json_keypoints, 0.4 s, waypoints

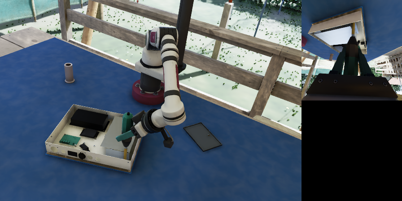R 425 161 141, -3 -67 -74, 100 -2 -2, 34. Camera 969 546 768, -71 -39 -58, -54 84 9
{"arm": {"points": [427.8, 241.4, 229.7, 397.8, 161.7, 141.0, 451.5, 160.5, 140.1]}}

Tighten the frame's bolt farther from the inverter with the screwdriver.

{"arm": {"points": [427.9, 241.4, 230.1, 414.7, 161.0, 141.4, 434.7, 160.5, 141.1]}}
